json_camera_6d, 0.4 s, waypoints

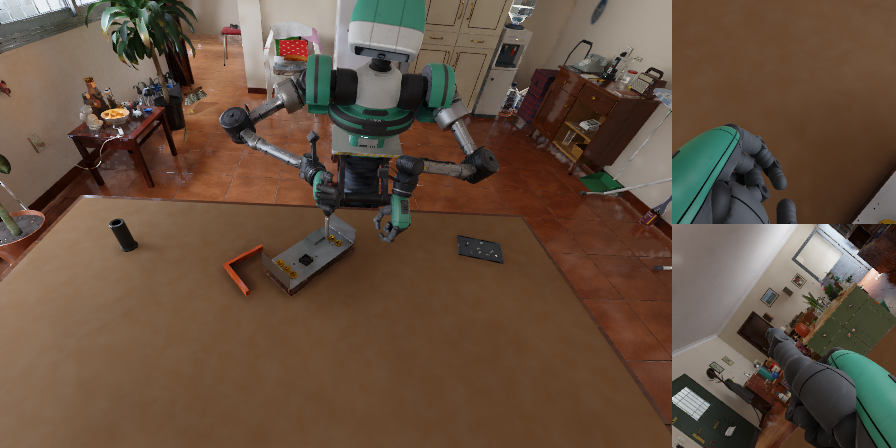R 39 -72 751, 87 31 -38, -49 47 -73, 0, tips 67 94 80, 22 37 69, 5 32 58, -11 30 56, -28 37 68. L 127 27 934, -54 53 65, -35 -85 40, 2, tips 18 -35 106, 18 -60 108, 6 -43 74, -10 -40 66, -21 -39 59. Base. Camera 1515, 7 -73 -68
{"right": {"position": [0.039, -0.072, 0.751], "rotation": [0.050, -0.823, -0.566, -0.486, 0.475, -0.733], "gripper": 0.000, "thumb": [0.067, 0.094, 0.080], "index": [0.022, 0.037, 0.069], "middle": [0.005, 0.032, 0.058], "ring": [-0.011, 0.030, 0.056], "little": [-0.028, 0.037, 0.068]}, "left": {"position": [0.127, 0.027, 0.934], "rotation": [-0.764, 0.014, -0.645, -0.351, -0.848, 0.398], "gripper": 0.002, "thumb": [0.018, -0.035, 0.106], "index": [0.018, -0.060, 0.108], "middle": [0.006, -0.043, 0.074], "ring": [-0.010, -0.040, 0.066], "little": [-0.021, -0.039, 0.059]}, "base": [0.000, 0.000, 0.000]}

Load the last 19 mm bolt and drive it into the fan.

{"right": {"position": [0.130, -0.112, 0.749], "rotation": [0.057, -0.821, -0.569, -0.506, 0.467, -0.725], "gripper": 0.000, "thumb": [0.064, 0.095, 0.080], "index": [0.022, 0.037, 0.065], "middle": [0.005, 0.035, 0.057], "ring": [-0.011, 0.032, 0.052], "little": [-0.028, 0.037, 0.065]}, "left": {"position": [0.263, 0.000, 0.966], "rotation": [-0.610, 0.470, -0.639, -0.729, -0.649, 0.219], "gripper": 0.001, "thumb": [0.018, -0.035, 0.107], "index": [0.018, -0.060, 0.108], "middle": [0.006, -0.044, 0.074], "ring": [-0.010, -0.040, 0.066], "little": [-0.022, -0.039, 0.059]}, "base": [0.000, 0.000, 0.000]}
